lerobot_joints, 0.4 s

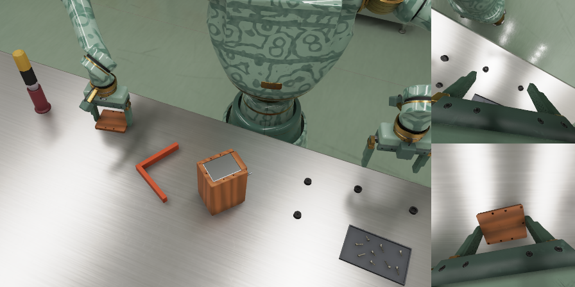R joints 99 101 -123 127 88 -74 55, 281 -444 13, 1 -1 -100, -4 -100 1, 89. L joints 64 67 -61 126 113 -114 92, 402 301 102, 0 0 -100, 0 100 0, 110. Torso joints 260. Base. Camera 1066 -32 933, -62 -9 -78, -14 99 0
{"right_j1.pos": 99.4, "right_j2.pos": 101.2, "right_j3.pos": -123.5, "right_j4.pos": 127.5, "right_j5.pos": 87.7, "right_j6.pos": -73.8, "right_j7.pos": 55.2, "right_grip.pos": 81, "left_j1.pos": 63.7, "left_j2.pos": 67.3, "left_j3.pos": -61.1, "left_j4.pos": 126.0, "left_j5.pos": 113.0, "left_j6.pos": -113.8, "left_j7.pos": 92.4, "left_grip.pos": 100, "t1.pos": 260.0, "forward.pos": 0.0, "left.pos": 0.0, "turn_left.pos": 0.0}

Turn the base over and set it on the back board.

{"right_j1.pos": 99.9, "right_j2.pos": 102.4, "right_j3.pos": -120.2, "right_j4.pos": 128.9, "right_j5.pos": 91.0, "right_j6.pos": -76.6, "right_j7.pos": 49.8, "right_grip.pos": 71, "left_j1.pos": 66.1, "left_j2.pos": 66.1, "left_j3.pos": -60.6, "left_j4.pos": 124.9, "left_j5.pos": 117.9, "left_j6.pos": -115.2, "left_j7.pos": 91.2, "left_grip.pos": 100, "t1.pos": 260.1, "forward.pos": 0.0, "left.pos": -0.2, "turn_left.pos": 0.0}
